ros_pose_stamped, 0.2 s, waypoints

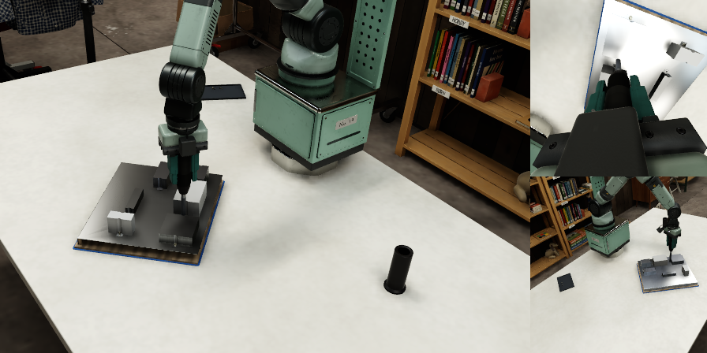R 458 93 920, 0 0 -100, 95 -30 0, 33. Camera 1040 1033 1687, -54 -62 -57, -78 62 7
pose: {position: {x: 0.4580, y: 0.0934, z: 0.9204}, orientation: {x: 0.805, y: 0.593, z: -0.001, w: 0.001}}
gripper: {position: 0.0330}

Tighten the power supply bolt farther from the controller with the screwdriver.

pose: {position: {x: 0.4563, y: 0.0925, z: 0.9403}, orientation: {x: 0.806, y: 0.592, z: 0.003, w: 0.000}}
gripper: {position: 0.0000}
